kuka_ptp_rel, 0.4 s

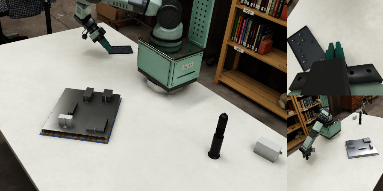R joints 43 75 -41 89 28 73 140, 90 -397 824, -41 55 -72, 80 61 1, 6. Camera 1039 1033 1687, -54 -62 -57, -78 62 7

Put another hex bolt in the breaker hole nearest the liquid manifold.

PTP_REL {A1 -13.40, A2 -6.96, A3 2.41, A4 8.87, A5 0.58, A6 -12.04, A7 -3.27}
GRIP(3.5)
